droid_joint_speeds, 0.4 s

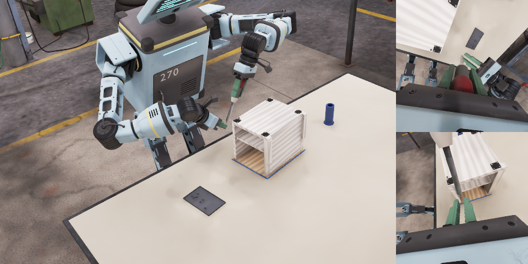R joints 75 39 -61 111 -89 63 -30, 437 -34 246, 0 73 -69, 100 1 0, 12. L joints 115 36 -85 107 -72 71 91, 440 46 357, -1 -46 -89, 35 -83 43, 36. Torso joints 476. Base. Camera 1652 -916 1272, -69 44 -57, 59 80 -10

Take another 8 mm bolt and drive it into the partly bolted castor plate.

[0.09, 0.11, -0.05, -0.17, 0.02, 0.27, -0.73, 0.89, 0.22, -0.43, -0.14, -0.78, -0.01, 0.62, -0.40, 0.77, -0.001, 0.000, 0.000, 0.000]
